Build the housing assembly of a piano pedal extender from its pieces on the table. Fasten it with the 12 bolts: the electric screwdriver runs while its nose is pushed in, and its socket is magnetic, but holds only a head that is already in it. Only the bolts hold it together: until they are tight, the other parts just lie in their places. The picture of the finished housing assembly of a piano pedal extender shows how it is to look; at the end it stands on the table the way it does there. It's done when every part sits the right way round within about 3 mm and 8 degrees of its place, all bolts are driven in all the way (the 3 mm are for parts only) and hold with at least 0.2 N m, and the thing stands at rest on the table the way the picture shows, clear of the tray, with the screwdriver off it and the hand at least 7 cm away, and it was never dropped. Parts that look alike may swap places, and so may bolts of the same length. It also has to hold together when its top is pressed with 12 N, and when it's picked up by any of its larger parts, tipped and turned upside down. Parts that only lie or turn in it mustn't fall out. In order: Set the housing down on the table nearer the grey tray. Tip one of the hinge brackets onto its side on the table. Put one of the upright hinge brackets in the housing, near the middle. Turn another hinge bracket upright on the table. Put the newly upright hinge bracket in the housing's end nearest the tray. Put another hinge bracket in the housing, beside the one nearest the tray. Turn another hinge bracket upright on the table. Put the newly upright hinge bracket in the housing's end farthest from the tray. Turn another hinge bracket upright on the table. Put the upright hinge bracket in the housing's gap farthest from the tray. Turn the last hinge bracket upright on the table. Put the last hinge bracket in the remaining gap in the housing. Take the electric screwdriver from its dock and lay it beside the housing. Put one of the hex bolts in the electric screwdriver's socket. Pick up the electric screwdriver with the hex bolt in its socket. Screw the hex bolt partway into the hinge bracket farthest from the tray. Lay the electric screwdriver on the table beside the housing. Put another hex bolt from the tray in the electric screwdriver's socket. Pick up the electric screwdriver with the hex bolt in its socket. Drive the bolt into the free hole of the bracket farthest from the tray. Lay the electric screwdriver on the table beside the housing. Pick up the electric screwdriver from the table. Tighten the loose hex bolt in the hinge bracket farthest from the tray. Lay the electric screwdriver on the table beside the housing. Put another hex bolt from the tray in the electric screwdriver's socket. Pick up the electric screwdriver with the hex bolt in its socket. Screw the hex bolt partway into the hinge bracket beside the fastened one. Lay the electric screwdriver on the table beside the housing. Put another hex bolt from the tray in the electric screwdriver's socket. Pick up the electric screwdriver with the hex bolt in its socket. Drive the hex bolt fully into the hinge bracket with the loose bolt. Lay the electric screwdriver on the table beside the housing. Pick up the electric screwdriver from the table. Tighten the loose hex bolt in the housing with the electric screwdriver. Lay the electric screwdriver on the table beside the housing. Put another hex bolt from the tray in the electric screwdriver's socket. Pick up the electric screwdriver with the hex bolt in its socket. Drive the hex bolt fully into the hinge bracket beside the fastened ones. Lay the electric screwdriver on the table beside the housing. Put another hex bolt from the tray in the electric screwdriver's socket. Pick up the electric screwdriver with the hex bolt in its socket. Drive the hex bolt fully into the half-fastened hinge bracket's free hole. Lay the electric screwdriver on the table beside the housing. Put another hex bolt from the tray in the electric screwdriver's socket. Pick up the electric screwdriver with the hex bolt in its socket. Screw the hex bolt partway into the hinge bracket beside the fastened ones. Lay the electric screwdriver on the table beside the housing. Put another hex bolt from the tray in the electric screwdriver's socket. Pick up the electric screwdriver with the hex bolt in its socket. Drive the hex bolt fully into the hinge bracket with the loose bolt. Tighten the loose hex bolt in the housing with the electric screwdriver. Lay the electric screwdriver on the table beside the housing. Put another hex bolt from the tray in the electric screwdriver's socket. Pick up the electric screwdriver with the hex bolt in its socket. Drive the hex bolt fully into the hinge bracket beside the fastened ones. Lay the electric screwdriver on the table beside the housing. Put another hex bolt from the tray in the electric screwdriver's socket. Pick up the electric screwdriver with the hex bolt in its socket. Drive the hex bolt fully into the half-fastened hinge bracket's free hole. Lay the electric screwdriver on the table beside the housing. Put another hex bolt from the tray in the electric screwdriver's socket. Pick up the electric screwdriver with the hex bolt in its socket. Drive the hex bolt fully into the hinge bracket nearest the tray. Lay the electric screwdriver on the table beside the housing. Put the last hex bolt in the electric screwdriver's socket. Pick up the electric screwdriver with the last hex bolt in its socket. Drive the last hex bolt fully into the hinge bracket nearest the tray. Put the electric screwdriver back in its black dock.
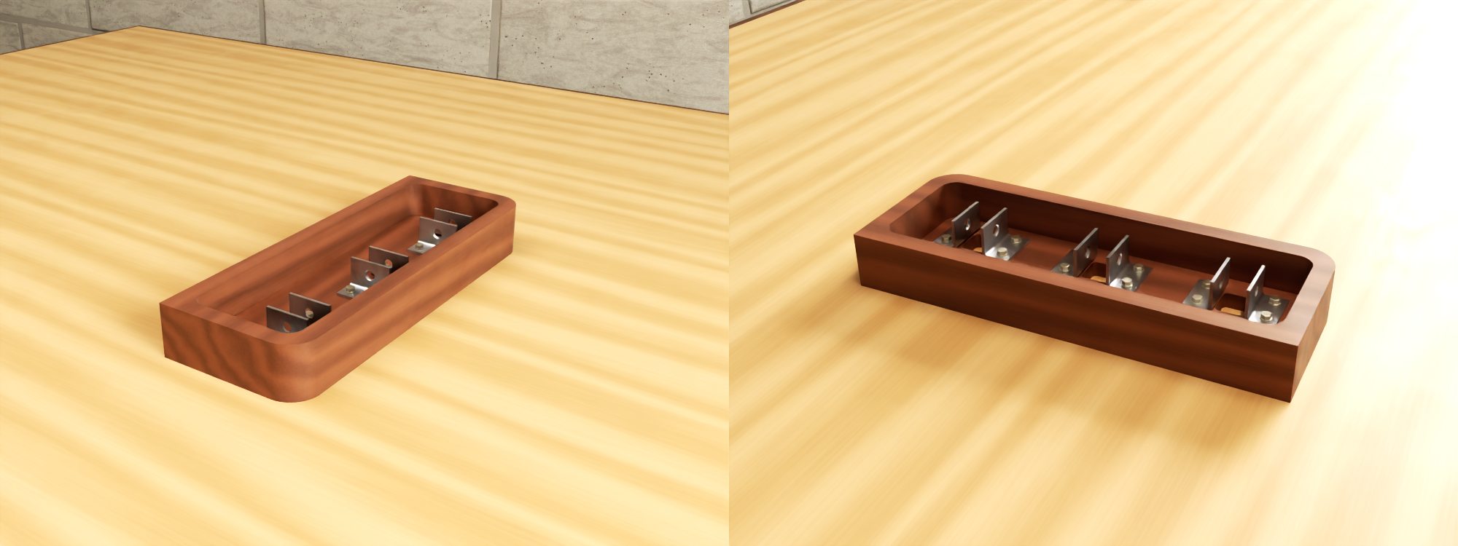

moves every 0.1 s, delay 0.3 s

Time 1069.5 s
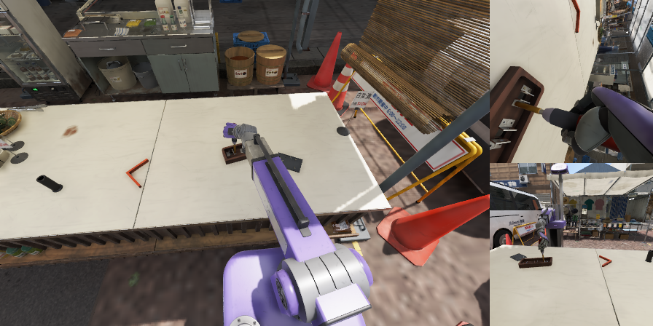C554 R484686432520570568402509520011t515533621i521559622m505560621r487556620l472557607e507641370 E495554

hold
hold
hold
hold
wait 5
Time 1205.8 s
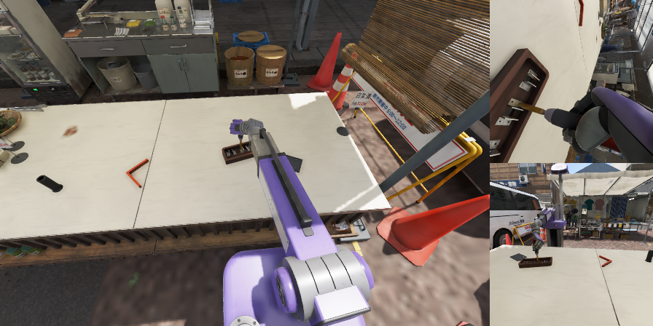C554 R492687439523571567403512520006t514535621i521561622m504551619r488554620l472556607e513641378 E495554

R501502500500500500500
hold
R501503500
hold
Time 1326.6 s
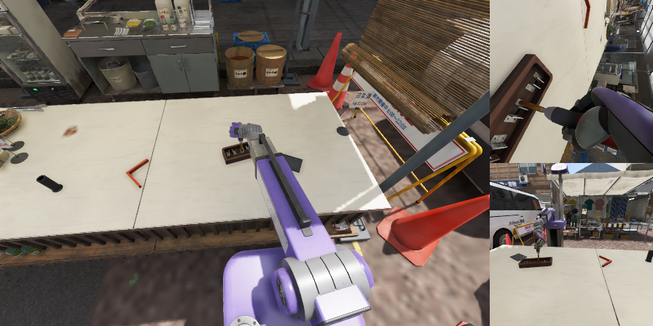C554 R493685433527566570404517521010t515537621i521565623m504558621r488558620l473560608e512639370 E495554

hold
R501499499
R501499499
hold
R501499499
R501499499
R501500499
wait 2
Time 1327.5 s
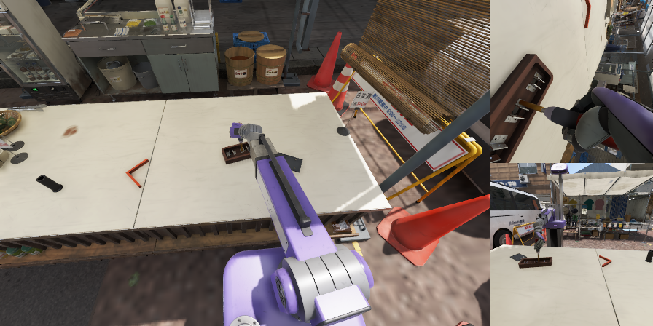C554 R493685433527566570404517521010t515537621i521565623m504558621r488558620l473560608e512640370 E495554

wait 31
Rt502513495i499490498
R501500499t503522490i499485496m500497499
R501501499t504527486i499481495m500495498
Rt504528485i499480494m500494498r500499500l500499500
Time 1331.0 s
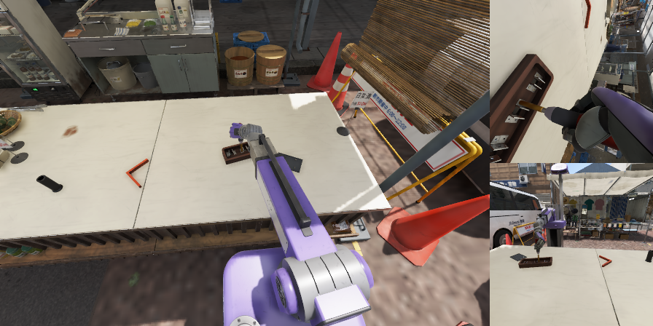C554 R493686433527566570404517521010t515537621i521565623m504558621r488558620l473560608e512640370 E495554

R501502499i499480494r500498500l500498500
hold
R501502500
R501502500
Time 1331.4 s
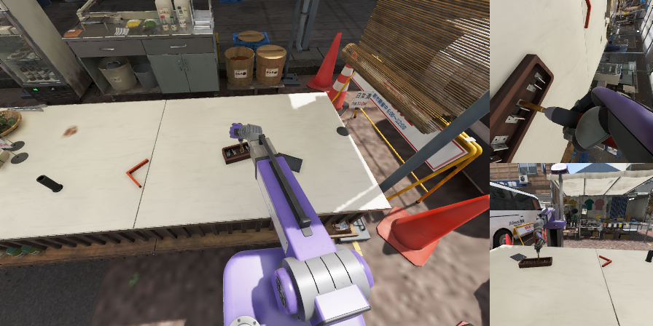C554 R493686433527566570404517521006t514538620i521565623m504554620r488558620l473560608e512641370 E495554

hold
hold
R501502500
R501502500500500501500
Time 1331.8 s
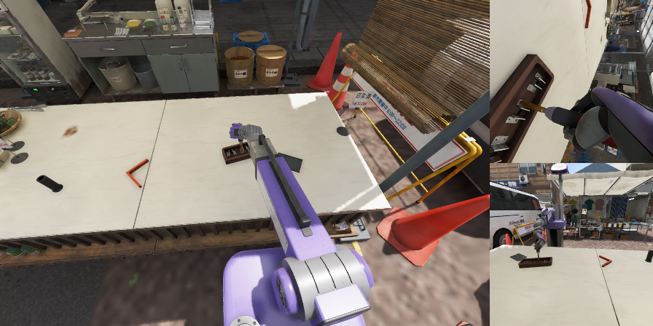C554 R493686433527566570404517521005t514539620i521564623m504552619r488557620l473558608e512641370 E495554

R502502500
R502502501499500501500
R502502501
hold
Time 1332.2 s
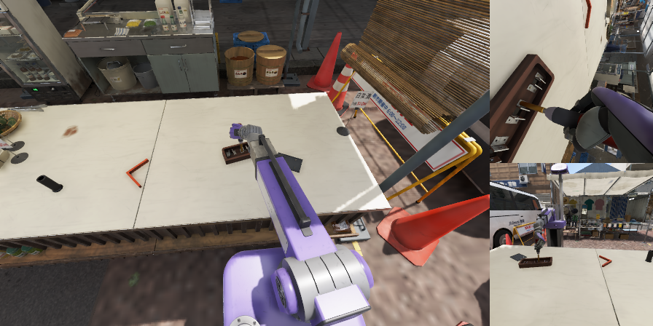C554 R493687433526566570404516521005t513539620i521564623m504552619r488557620l473558608e512641370 E495554

R502502500499500501500
R502502501
R502502501499500501500
R502502501
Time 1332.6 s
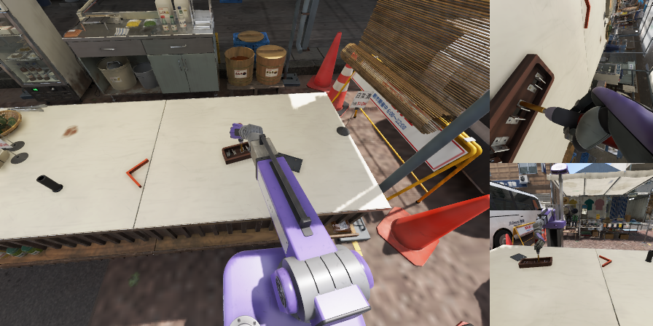C554 R493687433526567570403516520005t513539620i521564623m504552619r488557620l473558608e513641371 E495554

R502502501499500501500
R503502501
R503502501499500501500
R502502501499500501500
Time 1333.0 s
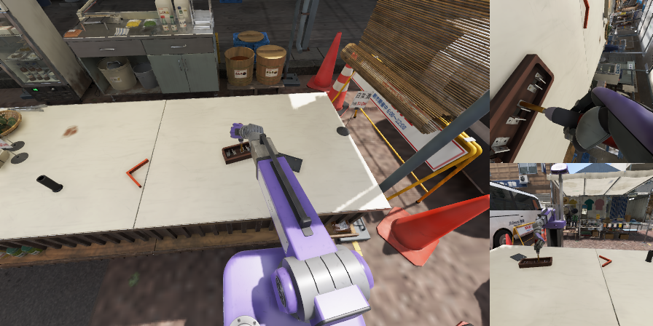C554 R493687433525568569403515520005t513539620i521564623m504552619r488557620l473558608e513641371 E495554

R502503501499500501500
R502503501499500501500
R502503501499500501500
R502502501498500501500
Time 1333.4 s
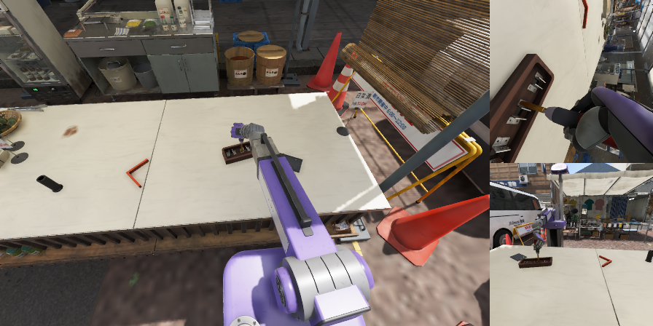C554 R494687434524569568403514520005t513539620i521564623m504552619r488557620l473558608e514641372 E495554

R502502501
R502503501499500501500
R502503501499500501500
R502503501499500501500
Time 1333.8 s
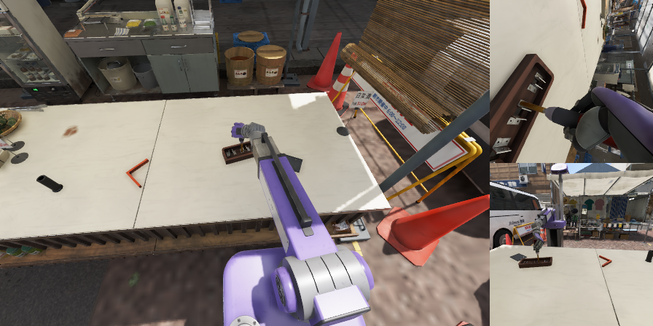C554 R494688434523570567403513520005t513539620i521564623m504552619r488557620l473558608e515641373 E495554

hold
hold
hold
hold
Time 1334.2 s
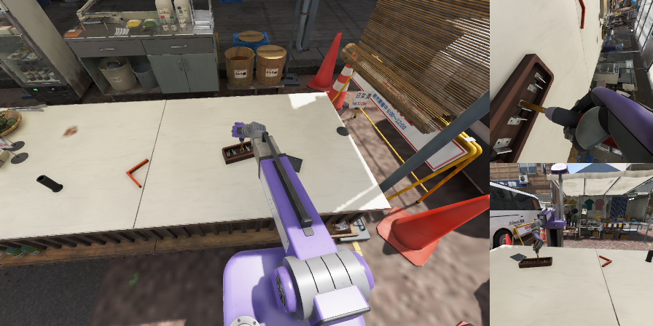C554 R495688435523571566403512520005t513539620i521564623m504552619r488557620l473558608e515641374 E495554

hold
hold
Rt507522488
Rt508521489
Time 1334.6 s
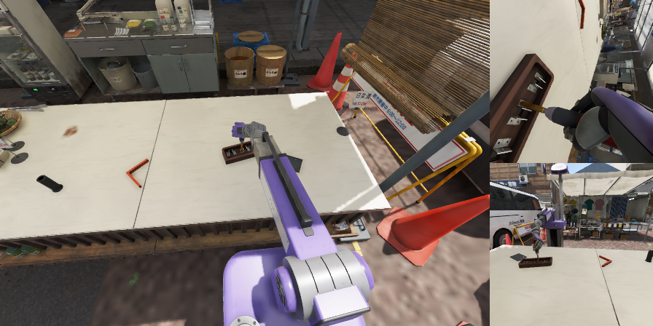C554 R495688435522571566403512520005t513539620i521564623m504552619r488557620l473558608e515641374 E495554

hold
hold
hold
hold
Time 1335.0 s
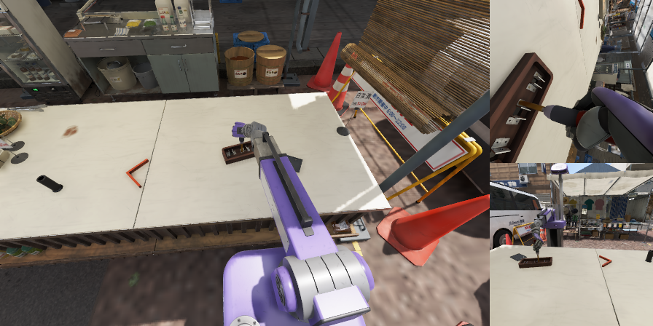C554 R495688435522571567403511520000t512544618i520562622m504553620r488557620l473558608e516642374 E495554

hold
hold
hold
hold
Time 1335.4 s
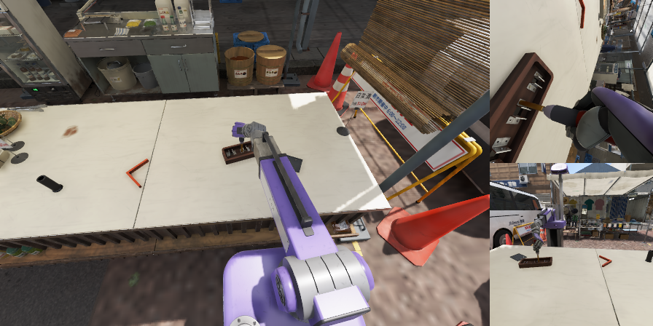C554 R495688435522571567403512520000t513544618i520562622m504553620r488557620l473558608e515642374 E495554

hold
R501502499t505517492i500485496m501500500
R501500499t505513494i500487496m500501500
R501498500t505511496i500488497m500502501
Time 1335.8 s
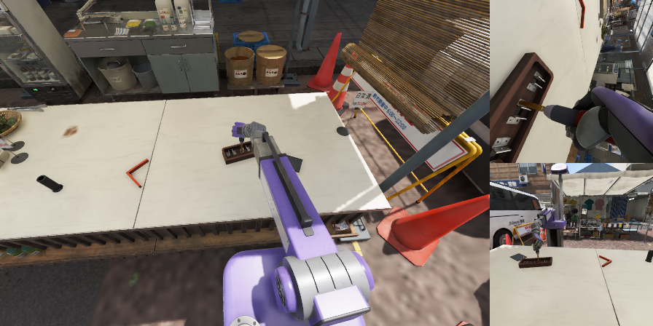C554 R495688435522571567403512520000t513544618i520562622m504553620r488557620l473558608e515642374 E495554

R501497501t504510496i500488497
R499498502498500499500t504509497i500490498
R497499505495500497500t503508497
R494500510491500495500m500501500
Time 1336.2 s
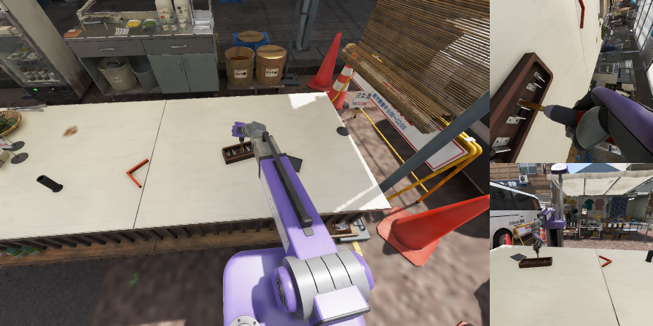C554 R495687435522571567403512520000t513543618i520562623m504555620r488557620l473558608e516641374 E495554

R491502515487500493500i500490498
R488503517485500491500t502508497
R487504518484500489500i500491498
R488505518485500489500t502508498
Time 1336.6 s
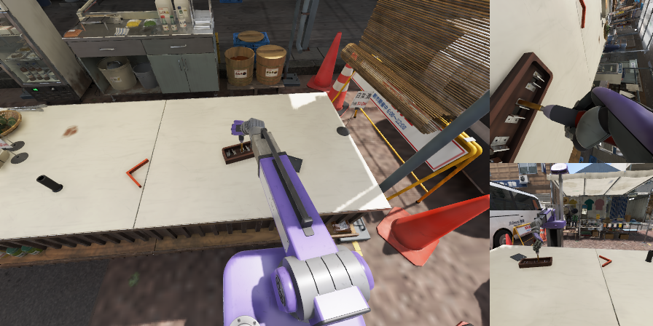C554 R494687437525573563403516519002t514542619i521563623m504555621r488557620l473558608e513639378 E495554

R489507517485500490500
R491506513487500492500
R494504509490500494500
R497502505494500496500t503509496
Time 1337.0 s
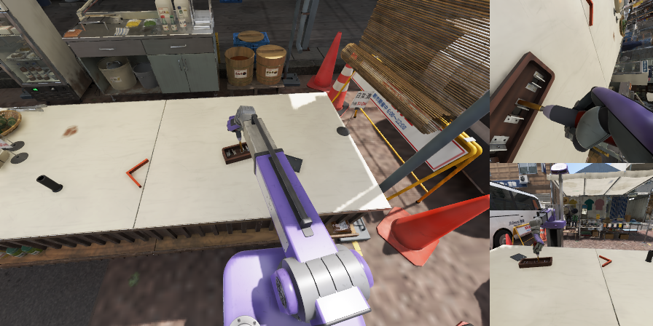C554 R489689443535580548406532514003t514542619i521563623m504556621r488557620l473558608e504635394 E495554

R500498501i500492498
R501494499
R501490498t501508497
R500486498i499491498
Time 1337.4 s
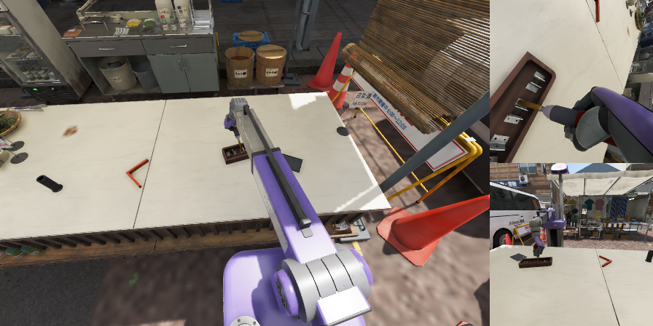C554 R487691447542583537410542509004t514541619i521563623m504556621r488557620l473558608e497634405 E495554

R499483499
R497482498
R493483497
R491486495
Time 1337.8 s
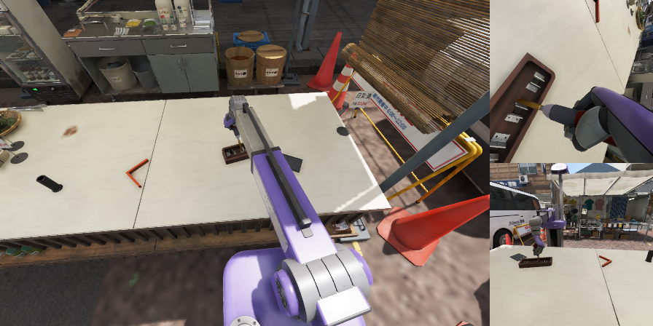C554 R487689447542583537410542509003t515542619i521563623m504556621r488557620l473558608e497632405 E495554

R493491497
hold
hold
hold
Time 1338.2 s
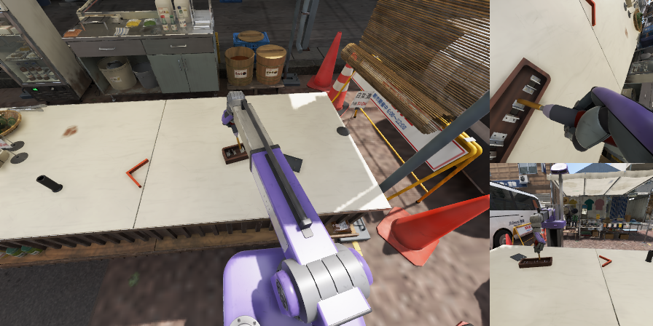C554 R484683446542583537410542509003t515542619i521563623m504556621r488557620l473558608e495627404 E495554

Rt500508497
hold
hold
hold
hold
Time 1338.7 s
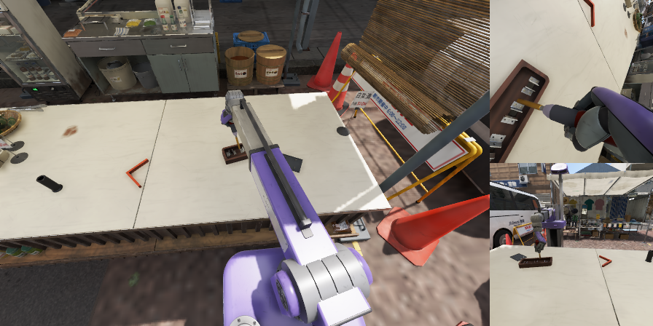C554 R483682446542583537410542509003t515542619i521563623m504556621r488557620l473558608e494626404 E495554

hold
hold
Rt500508497
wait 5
Rt500508497
hold
Ri500492498
hold
hold
hold
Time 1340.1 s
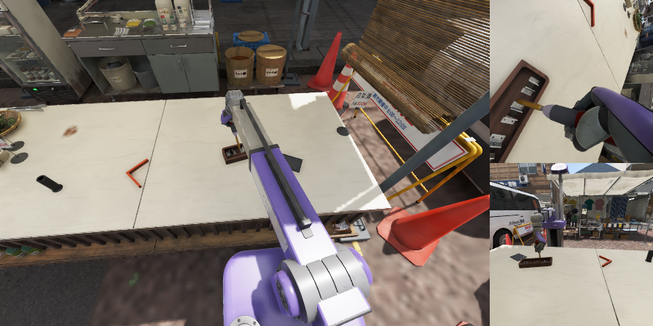C554 R483682446542583537410542509003t514542619i521563623m504556621r488557620l473558608e494626404 E495554

hold
Rt499507497
hold
hold
hold
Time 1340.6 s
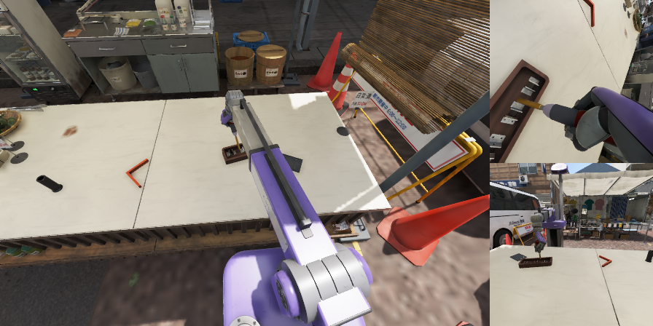C554 R483682446542583537410542509002t514543619i521563623m504556621r488557620l473558608e494626404 E495554

hold
hold
Rt500507497
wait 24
R499494499499502501500
R495487499497504503500
R489484500494507505500
R484486500491510508500
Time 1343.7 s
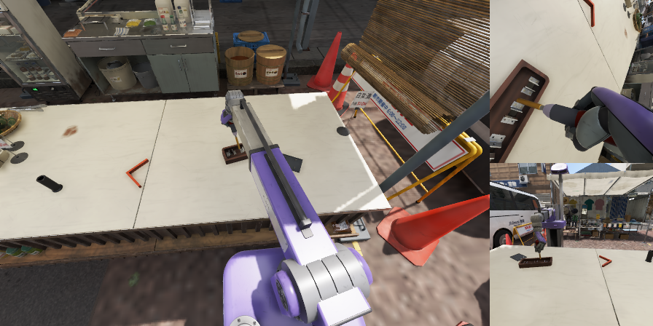C554 R483682446542583537410542509002t513543618i521563623m504556621r488557620l473558608e494626404 E495554

R483492500489513510500m500501501
R484497499489514511500
R488501498489514512500
R491504496490514512500t500508497
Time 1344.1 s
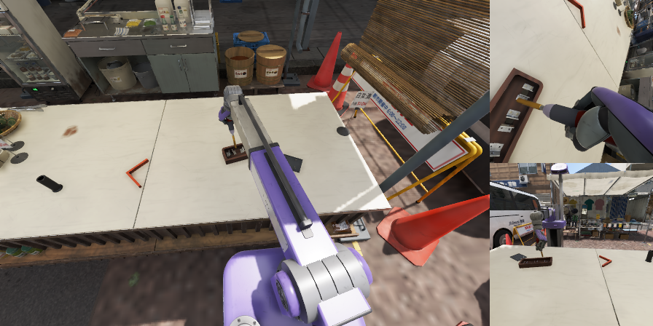C554 R480678446540587528408538514002t513543618i521563623m504556621r488557620l473558608e492622407 E495554

R494506495490514513500
R495508494491514513500
R496509493492514514500
R496510491493514514500
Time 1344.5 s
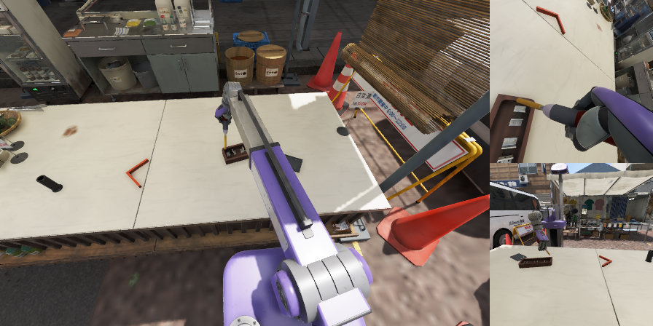C554 R474679445530595508407527526002t513543618i521563623m504557622r488557620l473558608e492623412 E495554

R495510489493514515500
R495512488493514515500
R495513486494514515500
R494514484495514515500i500494499
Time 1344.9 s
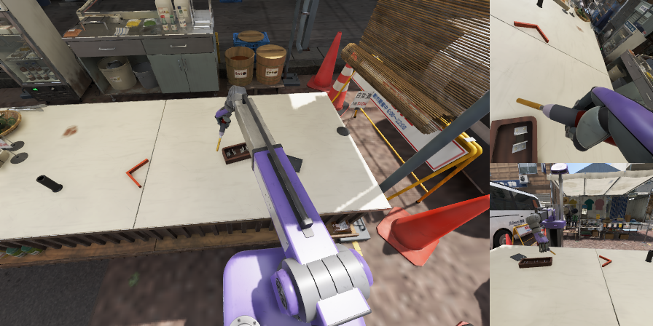C554 R471683442514599493410515541002t513543619i521562623m504557622r488557620l473558608e497628413 E495554

R492516480496514516500
R490517479497514516500
R489519476497514516500i500492498
R487520475498514516500
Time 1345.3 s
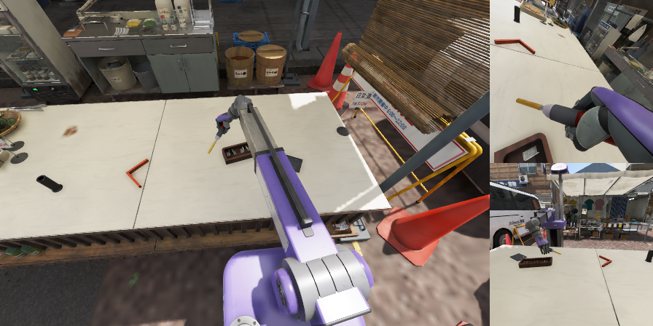C554 R468689437492598484417503556002t513543619i521563623m504557622r488556620l473558608e502636407 E495554

R484522474499514516500t501509496
R481525473500513516500i499494499
R480527474500512514500
R481530476500511512500
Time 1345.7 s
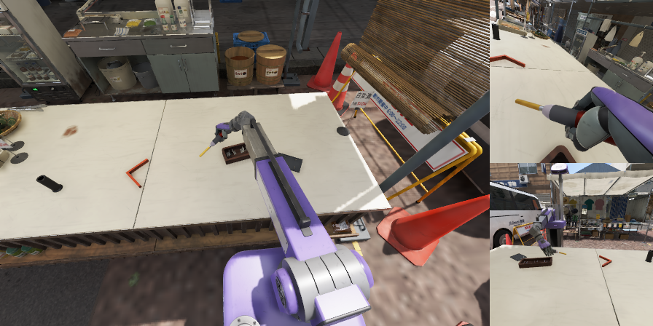C554 R462696429469594484430489571003t513542619i522562623m504557622r488556620l473558608e505648395 E495554

R486529481500509509500t502508497
R494526487500506506500
R500517493
hold
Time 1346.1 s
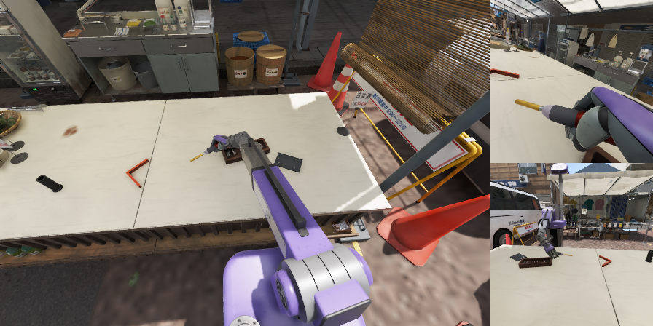C554 R454707420451586490445478581003t513542618i521563623m504557622r488556620l473558608e503663381 E495554

R501500499
hold
hold
hold
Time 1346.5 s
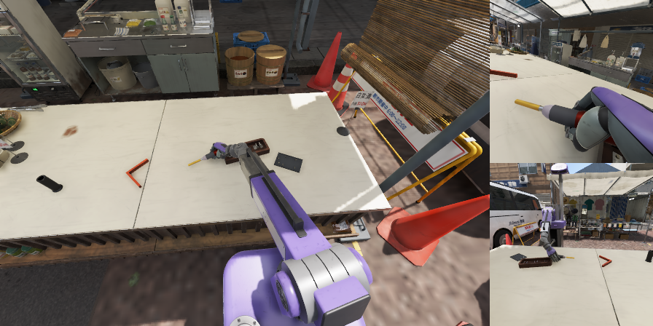C554 R452715417446584493451475584003t513542619i521563623m504557622r488556620l473558608e502671376 E495554

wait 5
Rt502509496
hold
hold
hold
Rt501509497
hold
hold
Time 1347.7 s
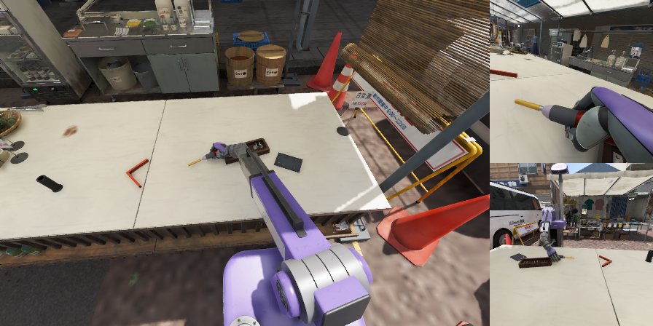C554 R452715417446584493451475584003t513542618i521563623m504557622r488556620l473558608e502671376 E495554

hold
Rt502510496
R500501499500502499500
R499505498500505498500
R499507498
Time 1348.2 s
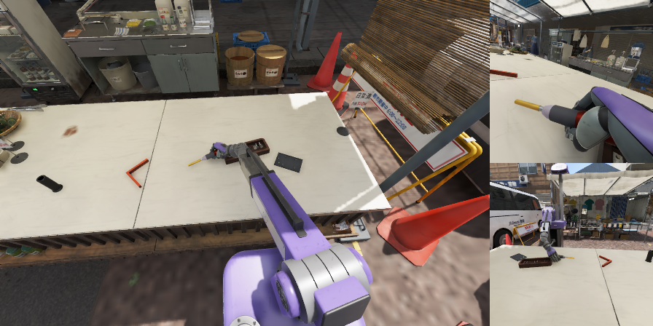C554 R452715417446584493451475584003t513542619i521563623m504557622r488556620l473558608e502671376 E495554

R500507498
R502505499
R501504500t501508497i500495499
Rt501503499i500498500
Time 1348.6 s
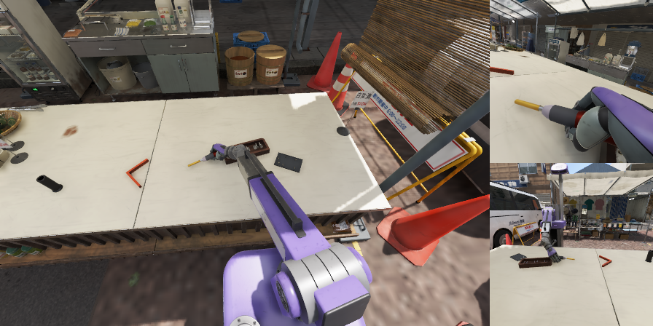C554 R451717416447585495454476586003t513542619i521563623m504557622r488556620l473558608e500672375 E495554

Rt500499500i500501500
R501499499m500501500r500502500l500501500
Ri500501500m500502500l500502500
Rt500501499i500501500r500503500
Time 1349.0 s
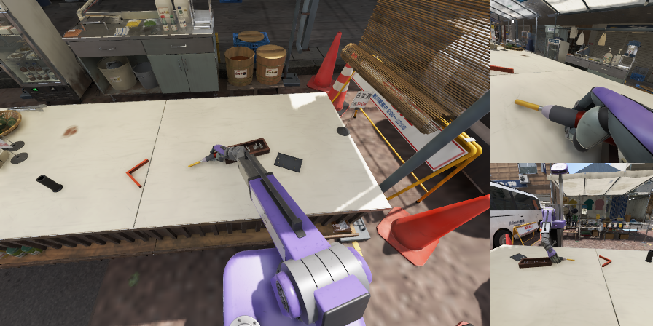C554 R451719416447585495454476586004t513541619i521563623m504557622r488556619l473558608e500674375 E495554

Rt500500499i500502500m500503500r500504501l500503500
Ri500502500m500502500r500504501
Rr500504501
Rt501501500
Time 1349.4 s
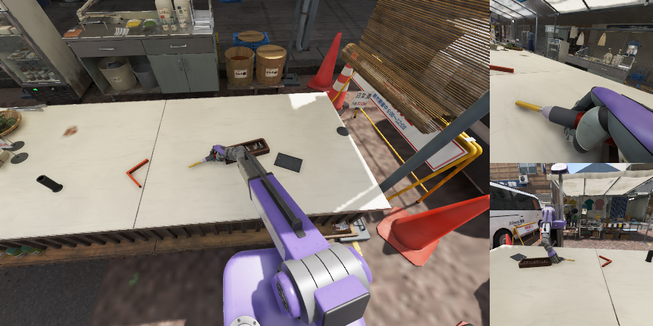C554 R451719416447585495454476586009t513539619i521565623m504559622r488557619l473560608e500674375 E495554

Rm500501500r500501500l500502500
Rt501494501i500503500m500506501r500505500l500507500
Rt502489502m500508501r500508499l501507500
Rt503486502m500507501r500508500
Rt502492502l500504500
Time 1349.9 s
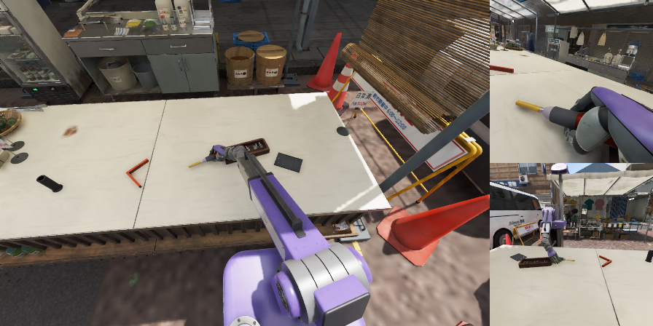C554 R451719416447585495454476586011t513538619i521567623m504561622r488562620l473562608e500674375 E495554

Rm500502500l499504500
Rt500500501i500501500
Rt500497500i500504500m500505500r500504500l499506499
Rt500495500i500505500m500506500r500506500l500506499
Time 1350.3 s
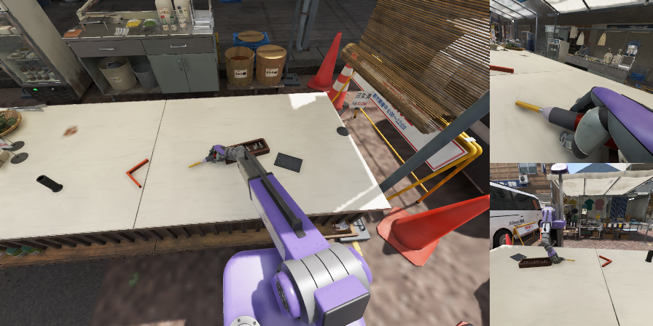C554 R451719416447585495454476586029t515525621i521569623m504569623r488570620l473569608e500674375 E495554

hold
Rm500502500
Ri500501500
Rl500499500
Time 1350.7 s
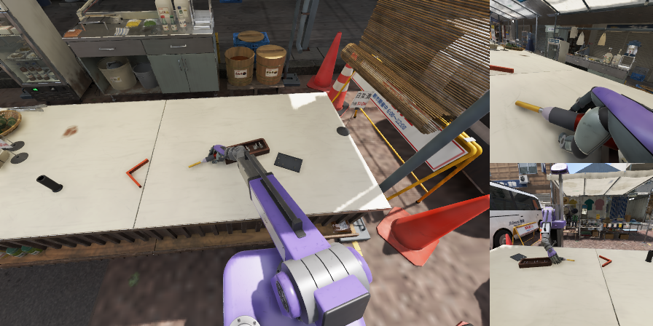C554 R451719416447585495454476586035t515523622i521573623m504573623r488573620l472575608e500674375 E495554

Rt500496500i500504500m500504500r500503500l500503500
Rt500493500i500507500m500507500r500507500l500507499
R501498499t500493500
Rt499493500
Rt499494500l500501500
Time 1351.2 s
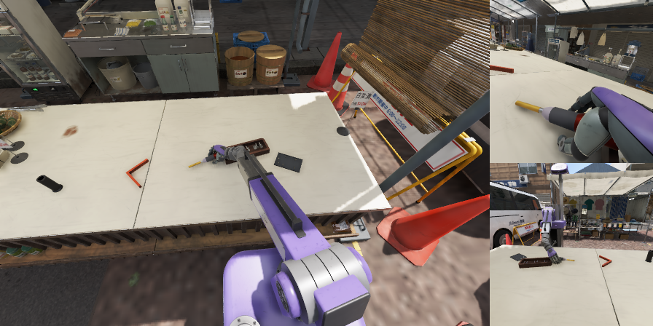C554 R451719416447585495454476586042t515519622i521576623m504577623r488577620l472579607e500674375 E495554

R501499500
hold
Rt499497501
R502496498
